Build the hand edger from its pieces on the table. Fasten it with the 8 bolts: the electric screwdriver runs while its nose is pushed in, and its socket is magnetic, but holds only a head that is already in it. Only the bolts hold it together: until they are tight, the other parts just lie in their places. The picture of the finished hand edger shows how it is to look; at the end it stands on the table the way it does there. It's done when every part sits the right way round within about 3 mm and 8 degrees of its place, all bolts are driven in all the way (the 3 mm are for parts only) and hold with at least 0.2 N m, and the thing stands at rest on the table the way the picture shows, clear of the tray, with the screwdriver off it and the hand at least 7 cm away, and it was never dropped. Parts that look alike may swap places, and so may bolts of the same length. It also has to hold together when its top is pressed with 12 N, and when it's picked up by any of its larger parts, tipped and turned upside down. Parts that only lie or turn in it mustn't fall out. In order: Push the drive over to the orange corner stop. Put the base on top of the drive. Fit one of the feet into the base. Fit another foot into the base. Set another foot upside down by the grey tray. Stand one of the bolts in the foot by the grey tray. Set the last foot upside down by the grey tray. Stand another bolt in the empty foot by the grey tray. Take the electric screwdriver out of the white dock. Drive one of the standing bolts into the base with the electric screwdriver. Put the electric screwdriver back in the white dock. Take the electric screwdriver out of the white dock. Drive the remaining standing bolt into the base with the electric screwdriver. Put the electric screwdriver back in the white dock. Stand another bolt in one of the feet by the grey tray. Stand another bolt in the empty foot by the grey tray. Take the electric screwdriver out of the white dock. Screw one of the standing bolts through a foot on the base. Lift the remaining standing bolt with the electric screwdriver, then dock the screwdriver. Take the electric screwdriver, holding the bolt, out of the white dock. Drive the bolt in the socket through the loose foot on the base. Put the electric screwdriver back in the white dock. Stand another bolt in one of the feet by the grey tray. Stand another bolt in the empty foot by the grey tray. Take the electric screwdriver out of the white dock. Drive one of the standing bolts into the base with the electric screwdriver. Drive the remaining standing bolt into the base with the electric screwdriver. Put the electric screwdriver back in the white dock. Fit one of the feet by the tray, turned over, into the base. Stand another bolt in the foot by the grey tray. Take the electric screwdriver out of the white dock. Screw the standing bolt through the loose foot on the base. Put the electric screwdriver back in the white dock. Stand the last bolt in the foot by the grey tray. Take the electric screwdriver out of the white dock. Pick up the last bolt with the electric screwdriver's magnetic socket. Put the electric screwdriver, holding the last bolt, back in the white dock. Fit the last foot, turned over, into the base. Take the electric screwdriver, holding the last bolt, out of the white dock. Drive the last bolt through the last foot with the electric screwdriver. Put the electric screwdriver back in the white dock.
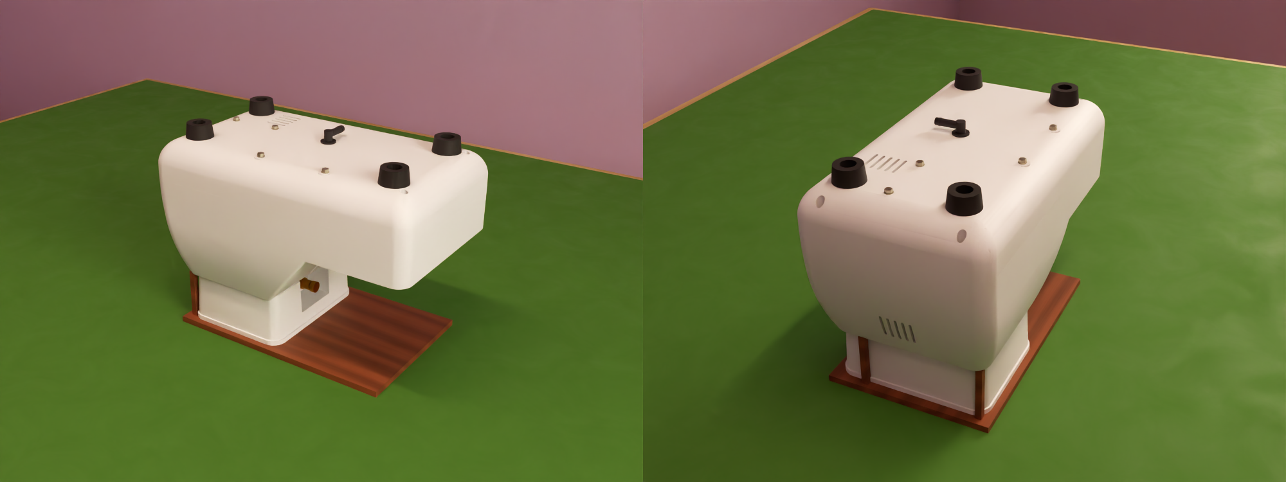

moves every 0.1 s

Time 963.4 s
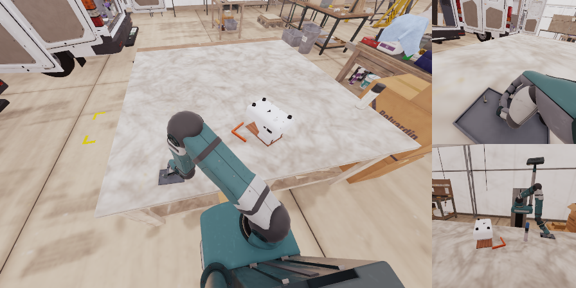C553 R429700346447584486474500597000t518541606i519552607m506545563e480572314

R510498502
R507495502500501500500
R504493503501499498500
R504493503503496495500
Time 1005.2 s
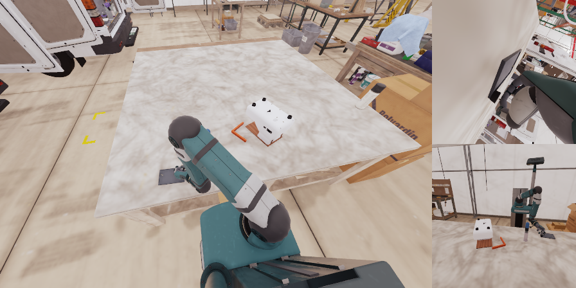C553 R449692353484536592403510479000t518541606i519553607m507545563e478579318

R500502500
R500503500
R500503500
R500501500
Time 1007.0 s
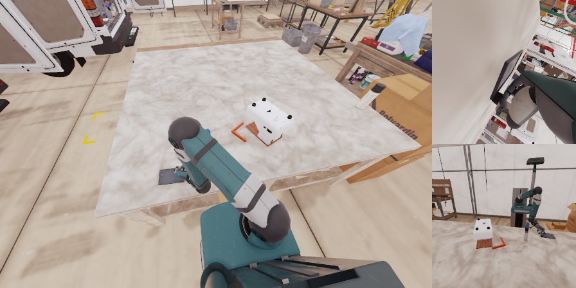C553 R449694353484536592403510479000t518541606i519553607m507545563e478580319

Rt500499500i500501500
Rt500497500i500503500
Rt500495501i499505500
Rt500492501i499508500m500499503
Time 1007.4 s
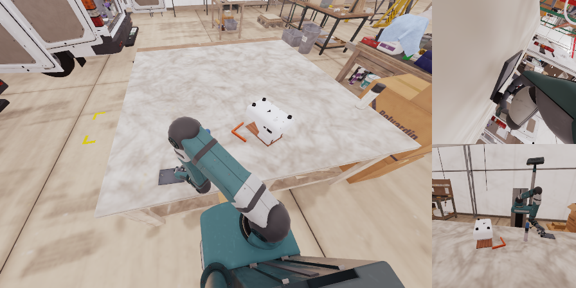C553 R449694353484536592403510479000t518539606i519555607m507545563e478580319

Rt500494501m500499506
hold
Rt500498500i500502501m500500506
R501496499m500500506
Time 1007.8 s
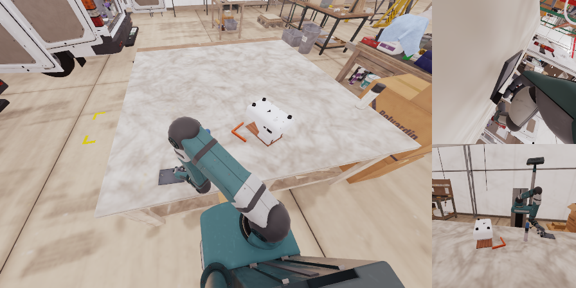C553 R449694353484536592403510479006t518532607i518562607m507544569e478580319

R501490498499500500500
R501489499496501501500
R501493500493503502500
R501497501489505502500
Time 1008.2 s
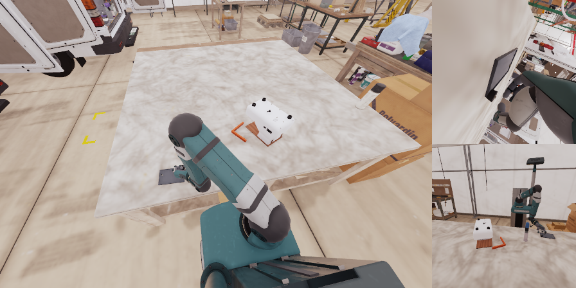C553 R449690353485541590402507481007t518531606i518563608m507544574e480575317

R501497502486506502500
R501497502484507503500
R500497501484508503500t500501500i500499500
R500498501484508503500
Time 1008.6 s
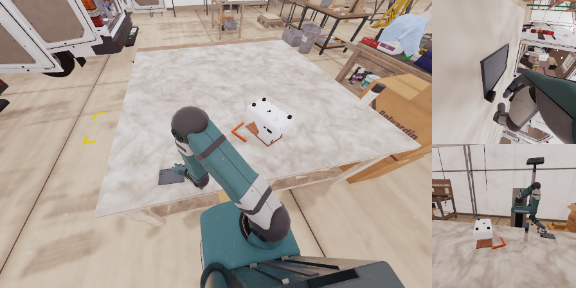C553 R450690353491557582401500489007t518531606i518563608m507544574e484567315

R500498502485509503500
R500497503485509502500
R500497503485510502500
R501498502485510502500
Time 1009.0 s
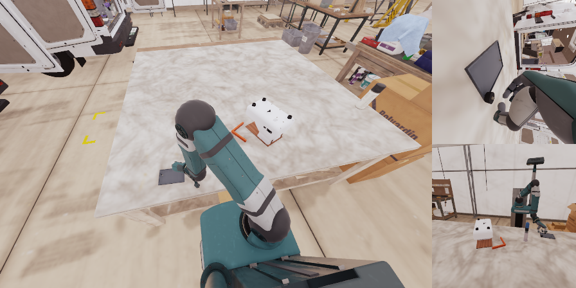C553 R450690353499576565400495505006t518532606i518562608m507544574e488561313

R501498502486510502500
R500497503486511502500
R500498503486511502500
R500498502487511502500
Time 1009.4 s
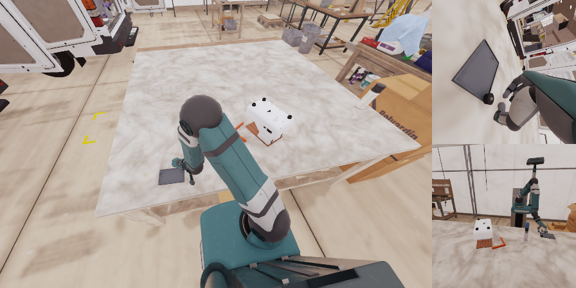C553 R451689354505587550402494520005t518532606i518562608m507544574e492557311

R500499502487512502500i500499500
R501499502487512502500t500501499i500498499
R501499502488511501500t500503498i501496498m500500498
R500499502491509501500t499500500i500499500m500500501
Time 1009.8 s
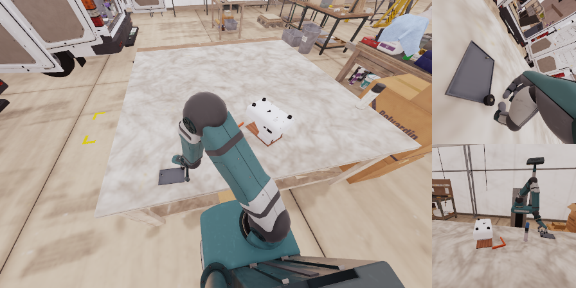C553 R451689354510595531407497538004t518533606i518560608m507544574e494555311

R501499501493507501500i500501501
R501499501496504500500i499502501
Rt500500501
R500500500
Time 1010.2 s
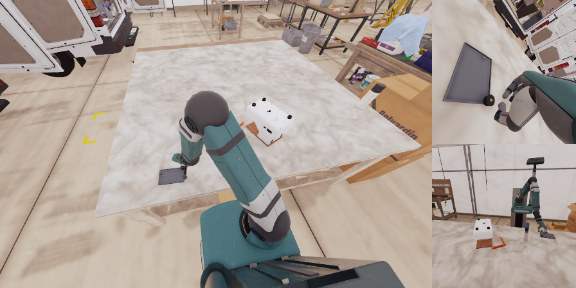C553 R451689354511597521411500546004t517533607i518561608m507544575e495555311

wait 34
Rt500498503i500503504m499500502
Rt501488512i499514514m499501516
Rt500473517i500530517m498519538
Rt499463513i505535511m500551546
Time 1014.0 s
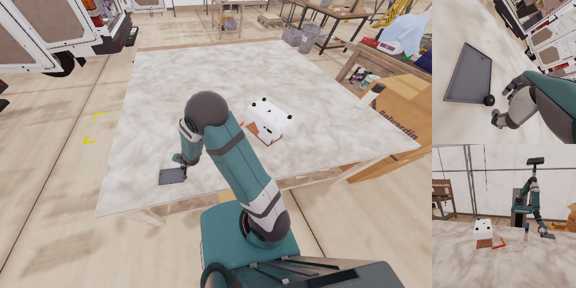C553 R451689354511597522411500545039t518514622i517584625m505552604e495555311

Rt499470505i505528502m501555532
Rt498480499i506514498m502537512
Ri503506498m501520500
Ri502502499
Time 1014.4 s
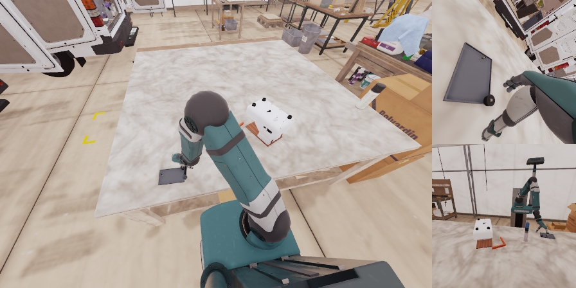C553 R451689354511597522411500545096t516489623i523604624m506600626e495555311

Rm500506499
hold
hold
R501498501500501500500t500502501i500498501m500498500
R505491505499504501500
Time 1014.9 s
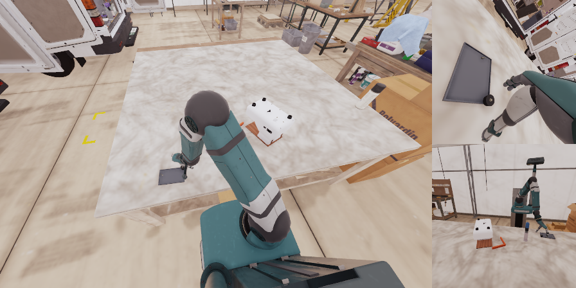C553 R452689354511597521411500546096t515488623i524605624m506606625e495555311

R510481509498507501500t500504501i500494501m500494500
R514471515497509502500t500505501
R518464519496512502500t500506502i500495501
R522461522496513502500t500517504i499492502m500493501
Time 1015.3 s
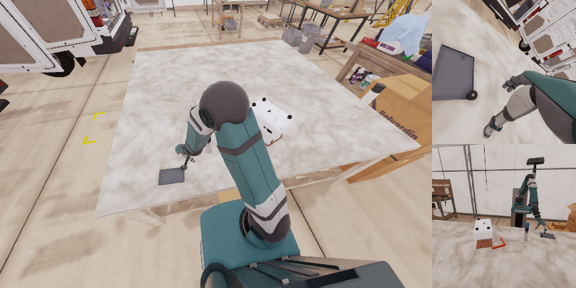C553 R458675361511598514420500559089t516495625i524598626m506600625e504547307

R524462523496514502500t500519503i499490502m500491501
R526466524496515503500t500526501i499487501m500487500
R527468524496515503500t500516500i500492500m500492500
R529468523496514503500t501515497i500492499m500492499
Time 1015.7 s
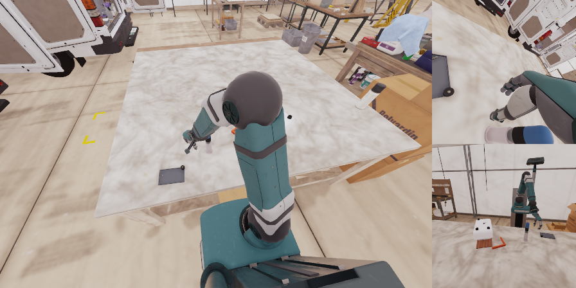C553 R469660370508599506434501576050t516520627i523585627m506587626e515540301

R531467521496515503500t500506497i500495499
R532467520497515503500t499486498i501501499m500499500
R532467519497514503500t499479499i501507499m500505500
R532469518497514503500t499482499i501508499m500506500
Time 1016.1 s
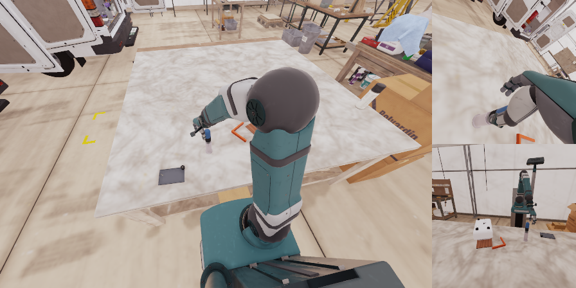C553 R481646378504600500453502588062t515510625i524586626m506587625e524536295

R530473516497513502500
R523479513498509502500i500502500
R515487508499506501500
R508494504
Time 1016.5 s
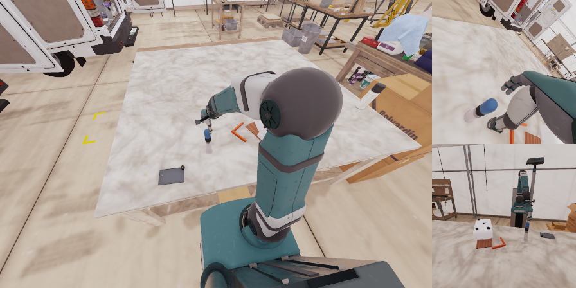C553 R489638382501600497464503593070t515505624i524590625m506589625e528534291

hold
hold
hold
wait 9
R500501501499499499500
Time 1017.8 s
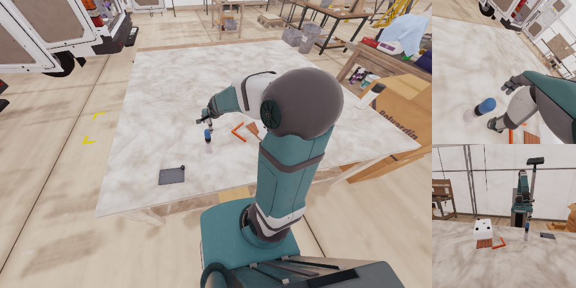C553 R490638382502600497464504593070t515505624i524589625m506589625e529534291

R498506502499497497500
R496514503499494496500
R495523504499493495500
R496530503499494496500
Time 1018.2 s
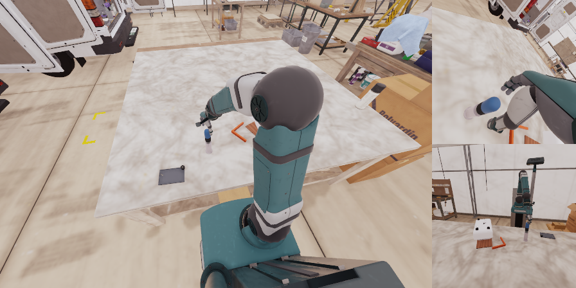C553 R489646383508600495457508590070t515505624i524589625m506589625e526536296

R498534502
R500534500500499499500i500499500m500499500
R501532500
R501527500t500505500i500495500m500495500
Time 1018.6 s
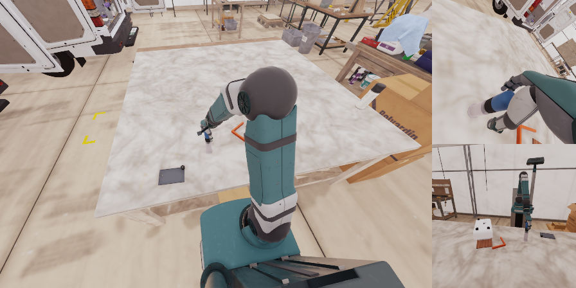C553 R488659384510599495455509589069t515505624i524589625m506589625e522540305

R501521500m500495500
R500515499t500506500i500490500m500494500
R500512499t500506500i500495500m500495500
R499510499i500495500m500495500
